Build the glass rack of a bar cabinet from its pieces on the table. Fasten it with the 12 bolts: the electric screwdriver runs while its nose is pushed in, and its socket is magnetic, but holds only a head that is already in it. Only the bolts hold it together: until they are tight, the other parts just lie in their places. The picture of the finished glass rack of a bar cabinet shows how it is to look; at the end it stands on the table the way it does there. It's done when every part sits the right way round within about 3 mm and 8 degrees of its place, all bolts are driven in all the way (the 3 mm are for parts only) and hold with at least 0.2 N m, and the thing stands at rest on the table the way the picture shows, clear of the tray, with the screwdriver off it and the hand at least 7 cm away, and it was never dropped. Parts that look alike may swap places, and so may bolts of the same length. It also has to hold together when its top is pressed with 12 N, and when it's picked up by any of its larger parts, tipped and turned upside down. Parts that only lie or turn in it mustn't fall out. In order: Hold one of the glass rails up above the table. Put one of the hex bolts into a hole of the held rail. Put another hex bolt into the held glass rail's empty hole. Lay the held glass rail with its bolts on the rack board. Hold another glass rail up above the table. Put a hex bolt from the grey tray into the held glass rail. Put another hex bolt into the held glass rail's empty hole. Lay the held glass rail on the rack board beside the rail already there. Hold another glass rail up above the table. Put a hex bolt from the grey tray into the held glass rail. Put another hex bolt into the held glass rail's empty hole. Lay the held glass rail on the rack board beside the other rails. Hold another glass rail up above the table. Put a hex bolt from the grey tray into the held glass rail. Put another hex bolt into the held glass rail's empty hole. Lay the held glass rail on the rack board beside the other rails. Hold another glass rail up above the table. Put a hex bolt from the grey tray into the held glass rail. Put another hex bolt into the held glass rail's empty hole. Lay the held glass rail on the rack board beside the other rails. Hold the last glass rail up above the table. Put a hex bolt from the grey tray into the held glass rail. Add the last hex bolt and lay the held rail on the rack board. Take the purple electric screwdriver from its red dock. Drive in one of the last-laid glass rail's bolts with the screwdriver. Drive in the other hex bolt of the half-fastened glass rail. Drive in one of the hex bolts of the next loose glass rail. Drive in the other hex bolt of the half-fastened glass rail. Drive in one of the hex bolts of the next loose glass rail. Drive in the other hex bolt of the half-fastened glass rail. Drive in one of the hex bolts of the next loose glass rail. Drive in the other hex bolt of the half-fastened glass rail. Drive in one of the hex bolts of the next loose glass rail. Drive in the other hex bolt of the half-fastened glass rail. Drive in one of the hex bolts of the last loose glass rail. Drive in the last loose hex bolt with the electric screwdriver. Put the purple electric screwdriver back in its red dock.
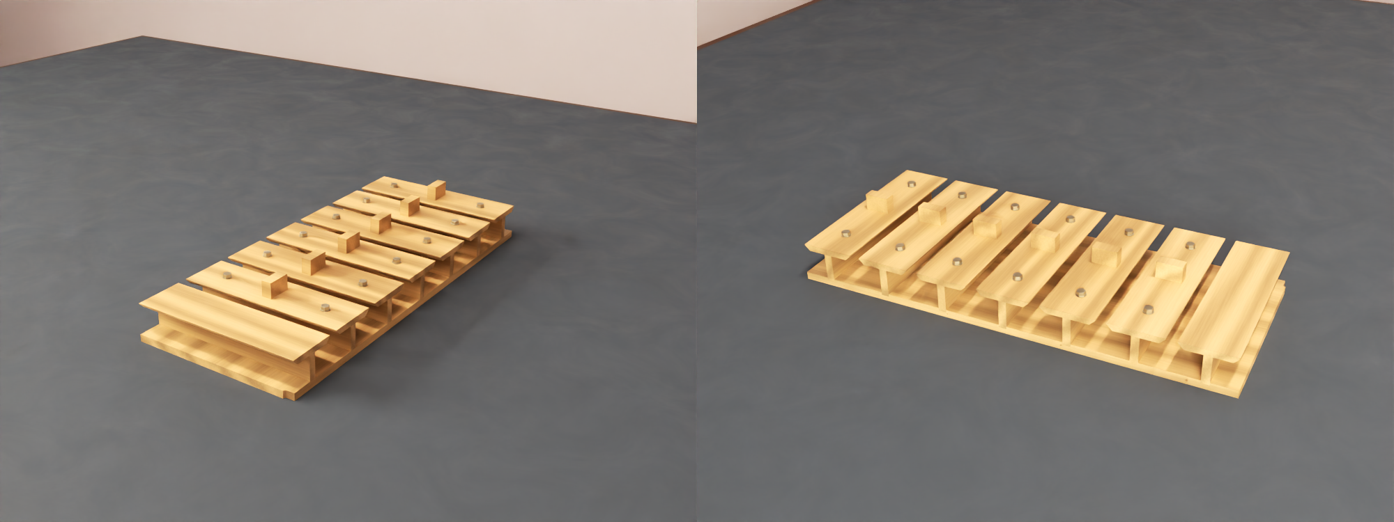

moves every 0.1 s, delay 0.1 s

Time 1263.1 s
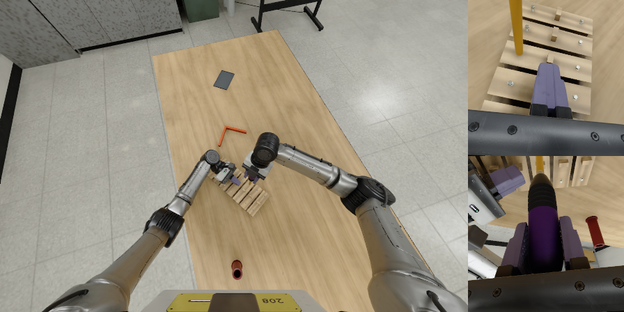C568 R518663295481594470583499444032e599626269 L505699296573542446441500419000e442651250 E500569

hold
R500503499
hold
R500503499
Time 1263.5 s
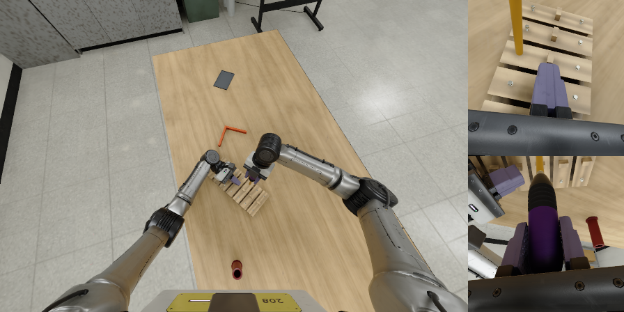C568 R518663295480594471583500444032e599626269 L505699296573542446441500419000e442651250 E500569

hold
hold
R500503500
R500504500
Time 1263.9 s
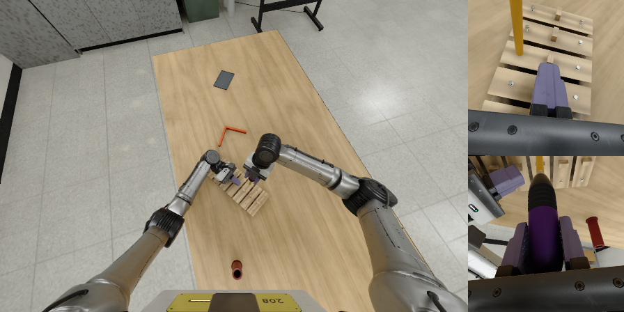C568 R518663294481594471583500444032e598626269 L505699296573542446441500419000e442651250 E500569

hold
hold
R501503499
hold
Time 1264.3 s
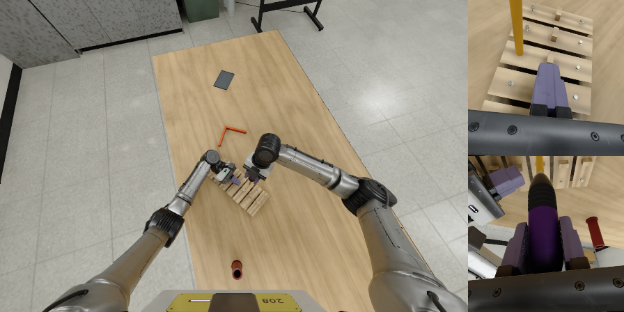C568 R518664295481594470583499444032e598626269 L505699296573542446441500419000e442651250 E500569

hold
hold
R500504500
hold
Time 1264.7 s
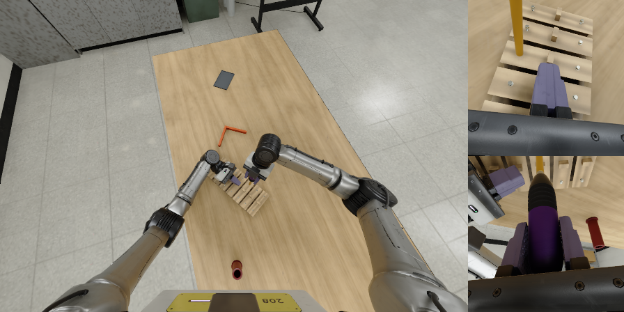C568 R518664295481594471583500444032e598626269 L505699296573542446441500419000e442651250 E500569

R500504499
R500503499
hold
hold
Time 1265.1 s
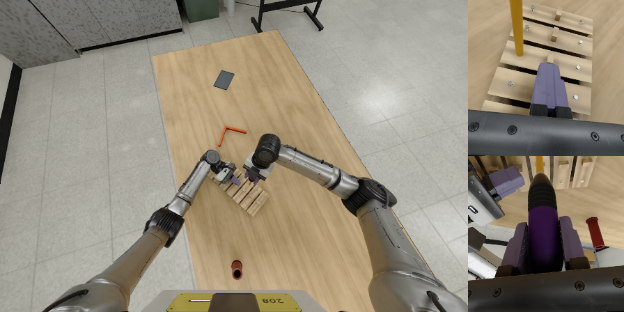C568 R518664295481594471583499444032e598626269 L505699296573542446441500419000e442651250 E500569

R500504499
R501504500
hold
hold
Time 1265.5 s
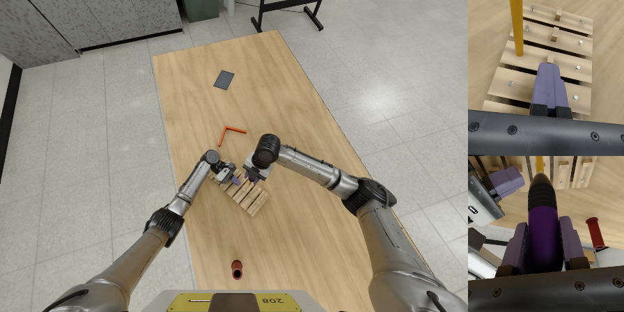C568 R518664295481594470583499444032e598626269 L505699296573542446441500419000e442651250 E500569

R500504499
hold
R500504500
hold
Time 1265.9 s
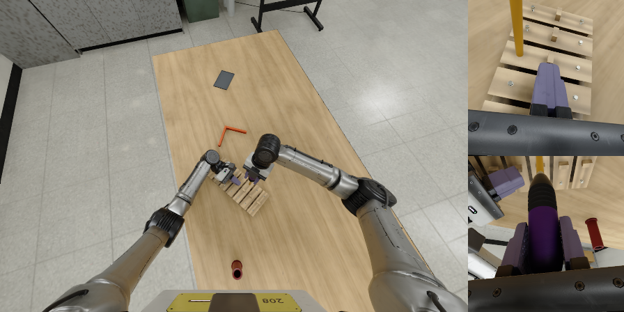C568 R518664295481594470583499444032e598626269 L505699296573542446441500419000e442651250 E500569

hold
hold
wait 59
R500501499
R500498499
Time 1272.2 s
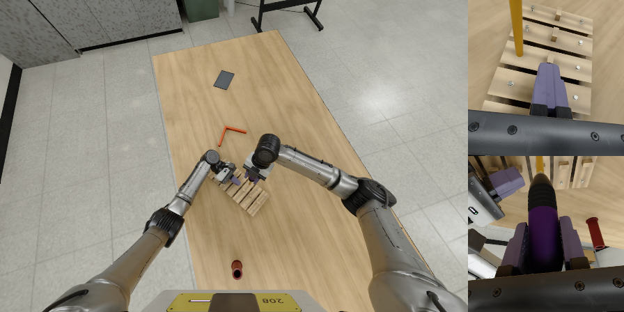C568 R518665295481594470583499444032e598626269 L505699296573542446441500419000e442651250 E500569

R502494498
R505491498
R510488496 L500499500
R515489493 L501497500
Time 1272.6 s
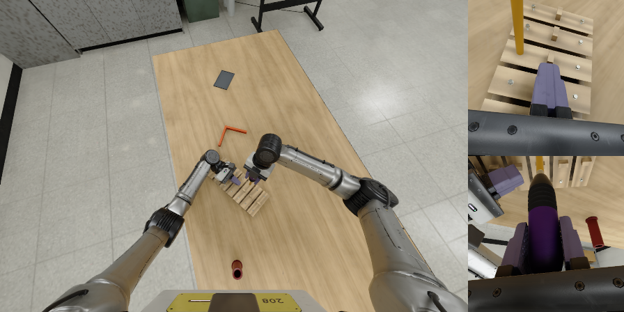C569 R523664288481594471583499444032e604627263 L509701290573542446441500419000e446653244 E500569

R519494489 L503495498
R519497487 L506495494
R516498489 L510496490
R510498494 L514497487
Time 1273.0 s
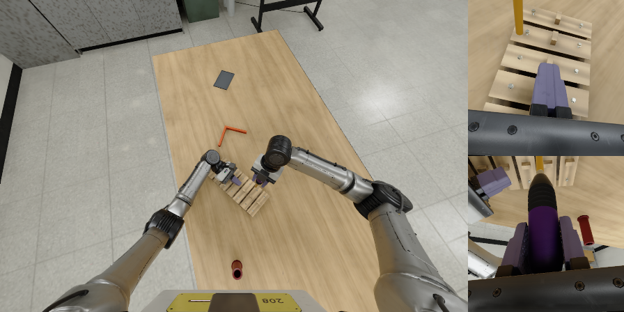C568 R526659289481594471583499444032e608624264 L507697294573542446441500419000e442652247 E500569

R505498498 L518498484
L521499482
L523501481
R500500500 L522502481
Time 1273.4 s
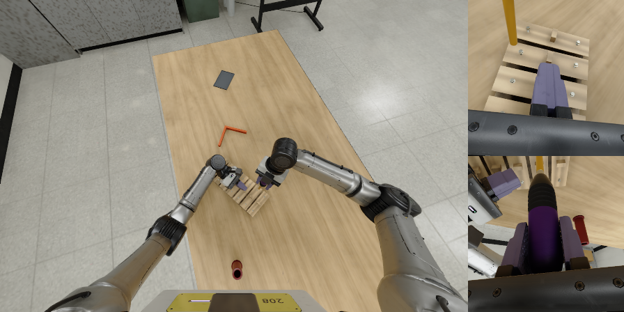C568 R528659288481594471583499444032e609623264 L514696287573542446441500419000e445654241 E500569

L518503484
L512503489
L507502493
L504502497
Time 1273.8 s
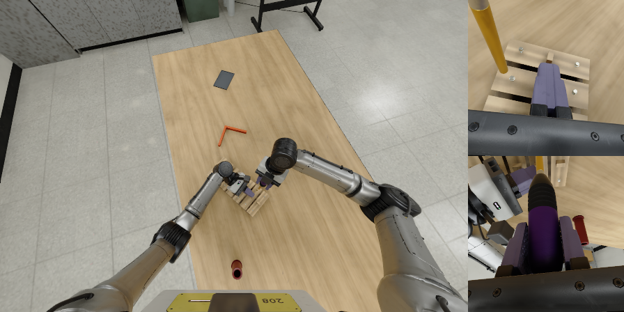C568 R528659288481594471583499444032e609623264 L521697281573542446441500420000e448655238 E500569

L502504499
L501506499
L500505500
hold
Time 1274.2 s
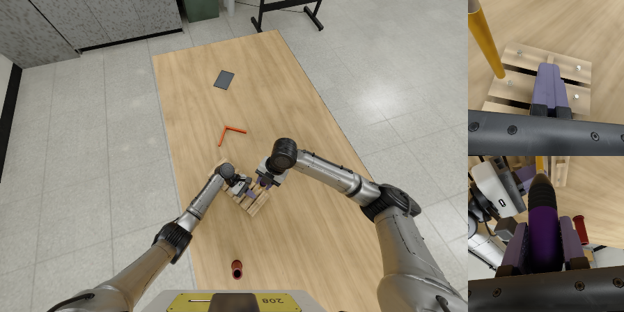C568 R528659288481594471583499444032e609623264 L522699280573542446441500420000e449655238 E500569

L499502500500500501500
hold
hold
hold
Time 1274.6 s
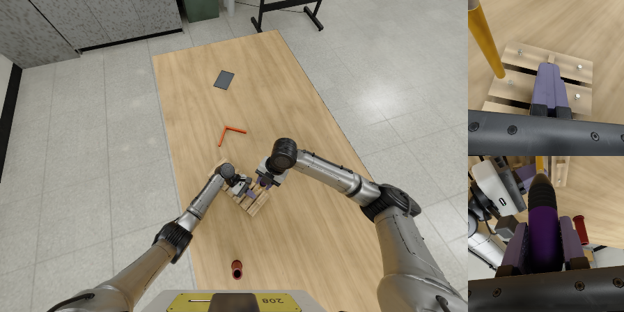C568 R528659288481594471583499444032e609623264 L522699280573542446441500420000e449655238 E500569

hold
hold
hold
hold
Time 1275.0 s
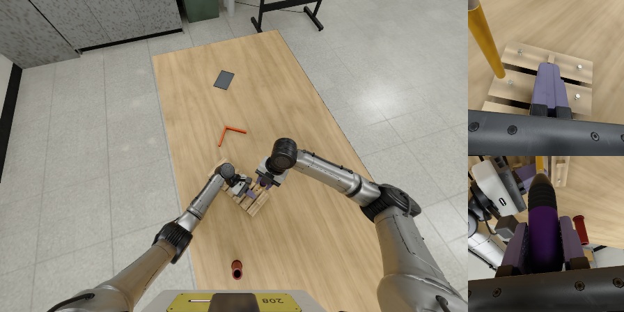C568 R528659288481594471583499444032e609623264 L522699280573542446441500420000e449655238 E500569

hold
hold
hold
hold
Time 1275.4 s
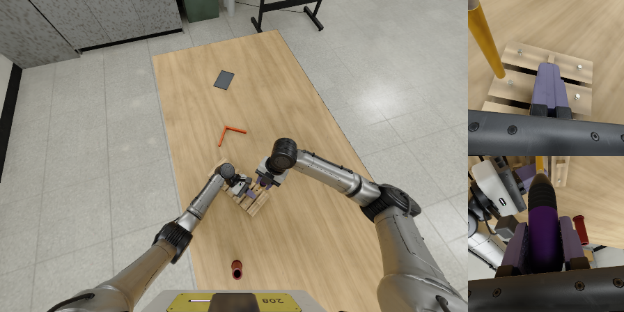C568 R528659288481594471583499444032e609623264 L522699280573542446441500420000e449655238 E500569

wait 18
R499500499
R498501497500500501500
R498503496500500502500
R499503497
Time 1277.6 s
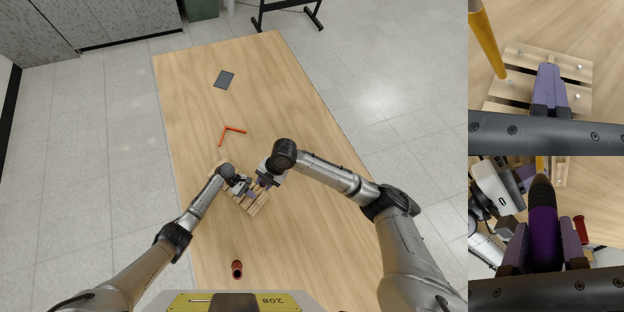C568 R528660287480593471583500444032e609624263 L522699280573542446441500420000e449655238 E500569

R499503498500500501500
R499503499
hold
R500501500
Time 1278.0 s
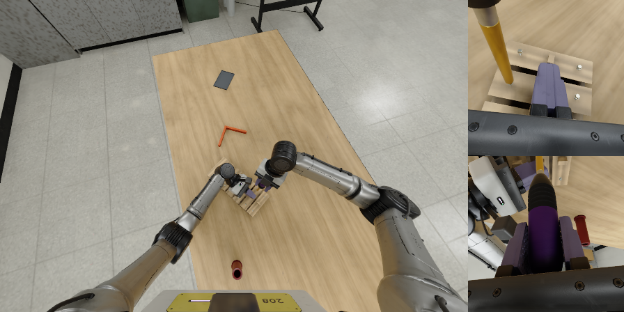C568 R527661287479593471583501444032e609625262 L522699280573542446441500420000e449655238 E500569

hold
hold
hold
Re498505497
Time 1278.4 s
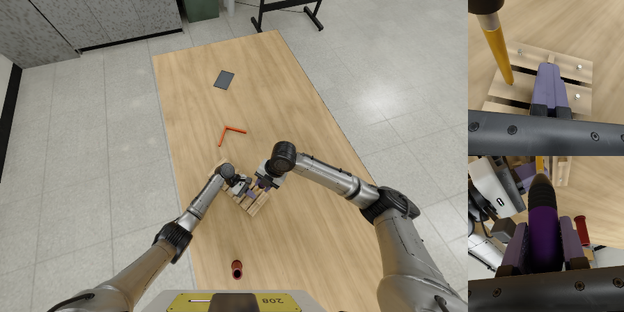C568 R527662287479593471583501444032e609625262 L522699280573542446441500420000e449655238 E500569

hold
R500499499
hold
hold
hold
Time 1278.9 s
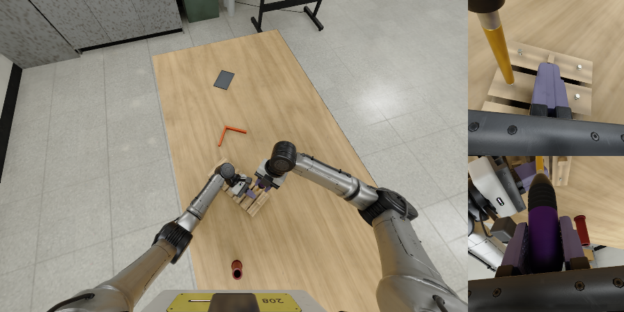C569 R531663281479593471583501444032e613628256 L526701275573542446441500419000e453657233 E500569

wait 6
R499499501
hold
R499499501499500499500
R499499501
hold
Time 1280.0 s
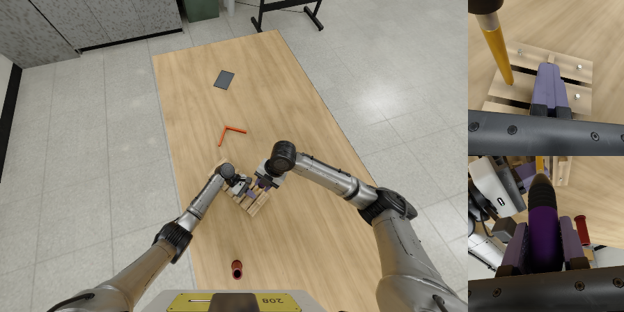C569 R531663282479593470583500444032e612628256 L526701275573542446441500419000e453657233 E500569

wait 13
R500500500
hold
R500501500
R500502500
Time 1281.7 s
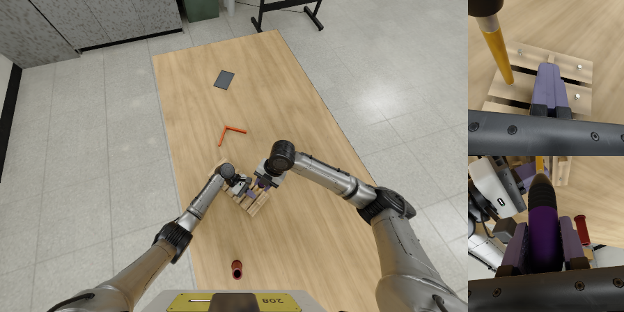C569 R531664282480593470583500444032e612628257 L526701275573542446441500419000e453657233 E500569

R500503500
R500504500
R500505500
R500504500
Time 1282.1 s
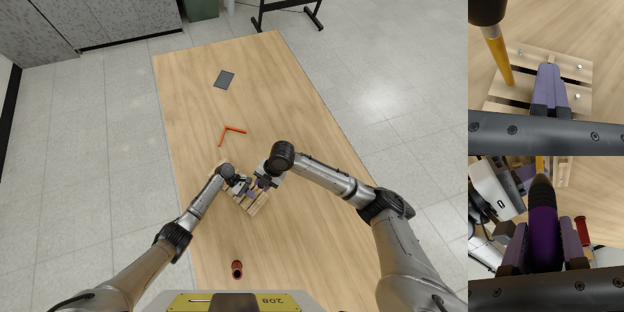C569 R531665282479593470583500444032e611628256 L526701275573542446441500419000e453657233 E500569

R500504499
hold
hold
hold
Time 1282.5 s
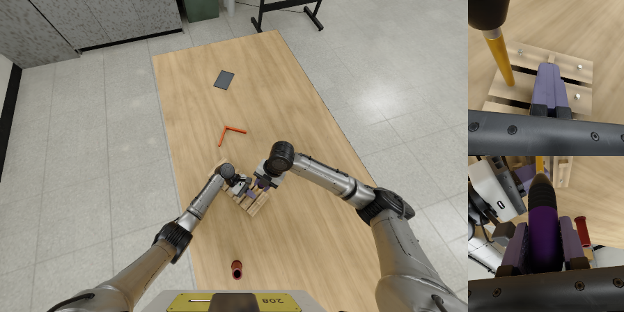C569 R531665282480593470583500444032e611629256 L526701275573542446441500419000e453657233 E500569

hold
R500503499
hold
R500504500
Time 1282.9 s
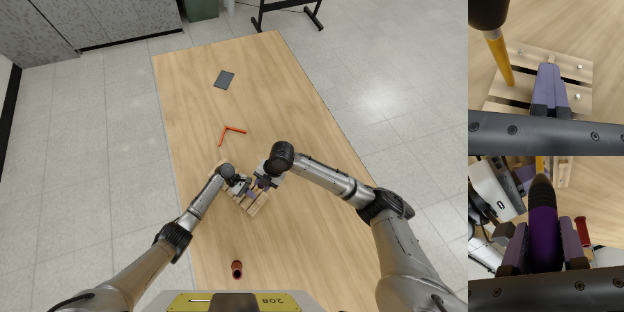C569 R531665282480593470583500444032e611629256 L526701275573542446441500419000e453657233 E500569

hold
hold
hold
hold
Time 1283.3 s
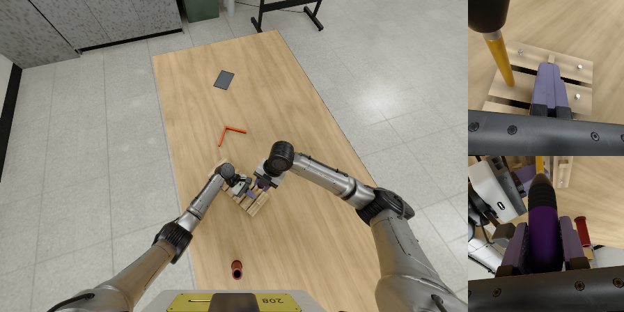C569 R531665282479593469583500444032e611629256 L526701275573542446441500419000e453657233 E500569

hold
hold
R500503499
hold
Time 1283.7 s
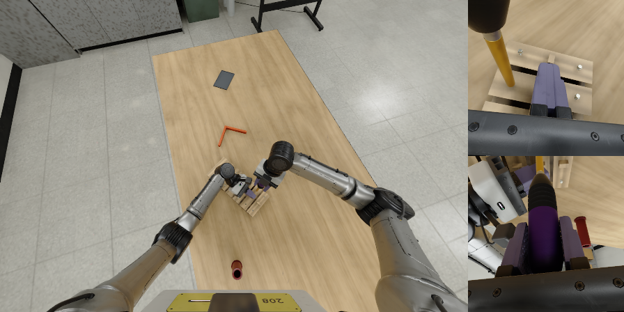C569 R531665282480593469583500444032e611629256 L526701275573542446441500419000e453657233 E500569

hold
R500504499
hold
R501504500
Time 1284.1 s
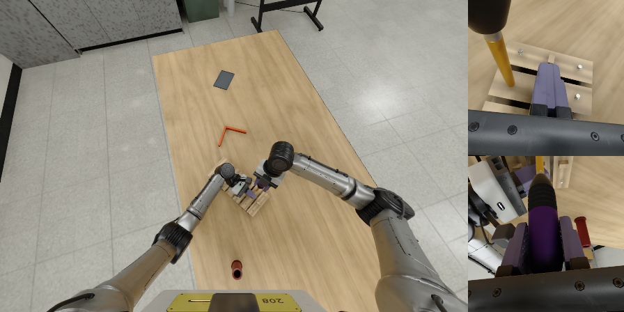C569 R531666282480593469583500444032e611629256 L526701275573542446441500419000e453657233 E500569

hold
hold
hold
hold
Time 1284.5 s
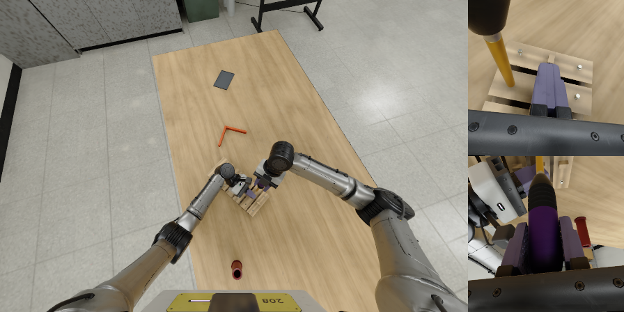C569 R531666282479593469583500444032e611629256 L526701275573542446441500419000e453657233 E500569

R500504499
hold
hold
R500503500
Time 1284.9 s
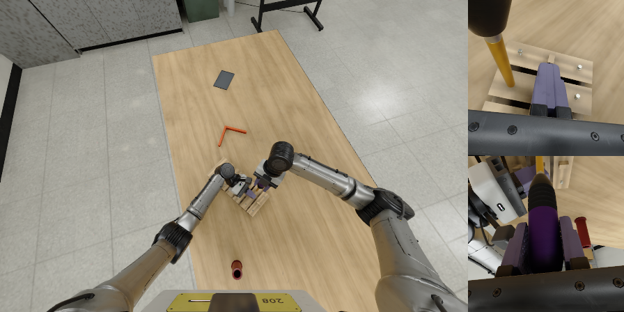C569 R531666282479593469583500444032e611629256 L526701275573542446441500419000e453657232 E500569

hold
hold
hold
R500504499
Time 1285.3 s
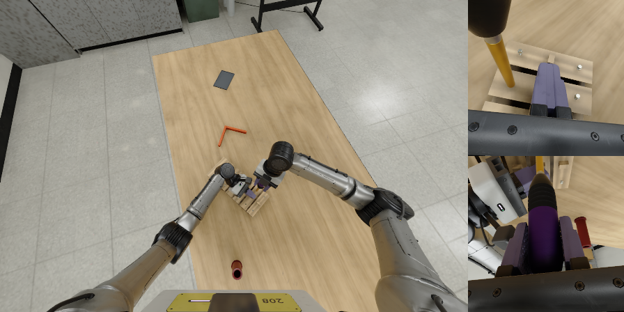C569 R531666282479593469583500444032e611629256 L526701275573542446441500419000e453657233 E500569

hold
hold
hold
hold
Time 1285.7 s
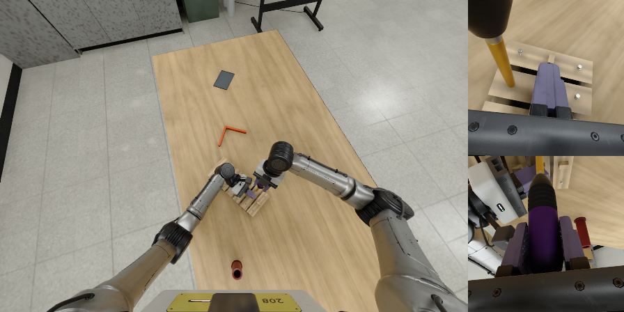C569 R531666282480593469583500444032e611629256 L526701275573542446441500419000e453657233 E500569

hold
hold
hold
hold
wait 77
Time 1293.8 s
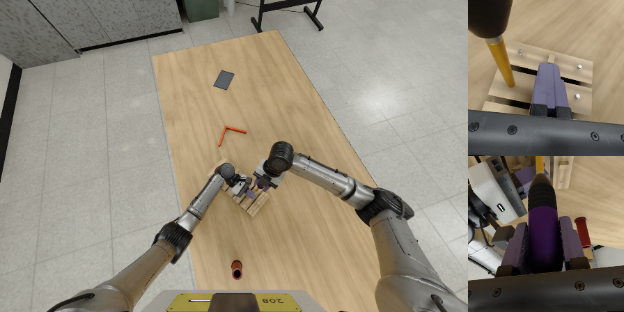C569 R531666282479593469583500444032e611629256 L526701275573542446441500419000e453657232 E500569

hold
hold
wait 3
R500501499
R500499499
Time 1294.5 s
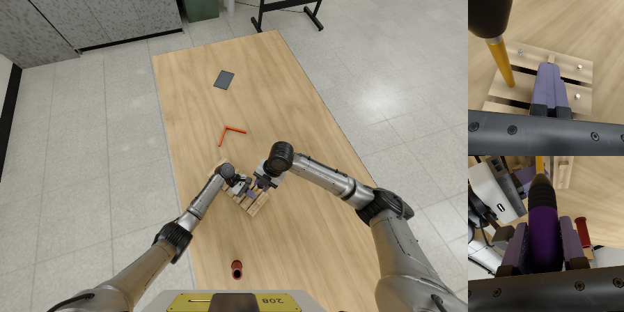C569 R531666282480593469583500444032e611629256 L526701275573542446441500419000e453657232 E500569

R500496498
R502493495
R504490489501500501500
R505489483
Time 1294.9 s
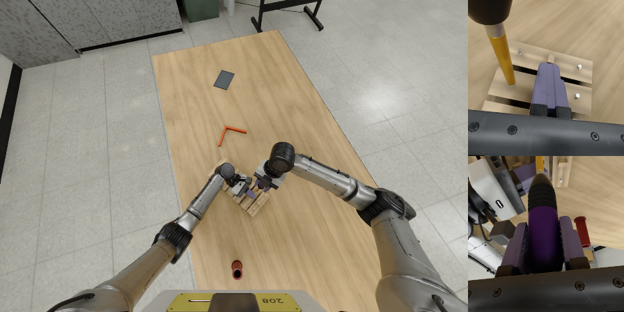C569 R531663280479593470583501444032e613628255 L526701275573543446441500419000e453657232 E500569

R503491476502500502500
R499494471503500503500
R494497469504500504500
R488499471504500504500
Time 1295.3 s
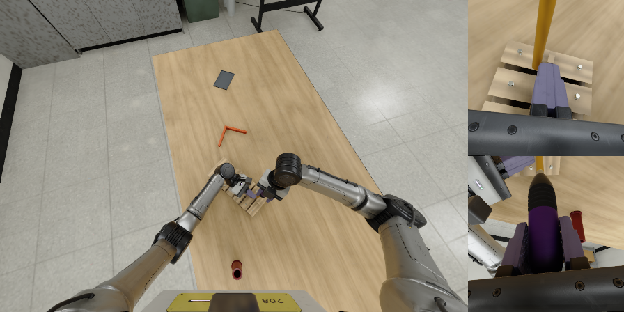C569 R531661268475594475583507444032e617629249 L526701275573542446441500419000e453657233 E500569

R485500476503500504500
R486501483503500503500
R488501491502500502500
R490500496501500502500
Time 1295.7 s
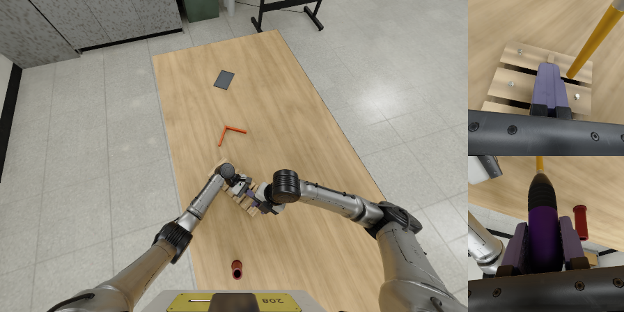C569 R525661261471593479582513444032e615633246 L526701275573542446441500420000e453657233 E500569

R494500499
hold
R500499500
R500499500501500500500
